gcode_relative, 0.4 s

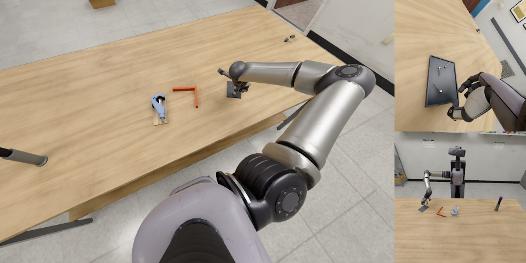R 462 -417 28, -2 8 -100, 24 -97 -8, 10, tips 14 22 91, 15 53 92, 5 36 62, -8 34 55. Base. Head -24 64. Camera 107 -27 561, 40 -18 -90, -41 -91 0

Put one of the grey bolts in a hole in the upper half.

G91 G1 X-0.5 Y-0.4 Z-0.9 A0.0 B0.0 C0.0 S0.0
M100 (thumb) 0.8 9.6 -5.0
M100 (index) 2.1 -12.3 -6.7
M100 (middle) 0.0 -0.1 -2.6
M100 (ring) 0.0 0.0 -3.1
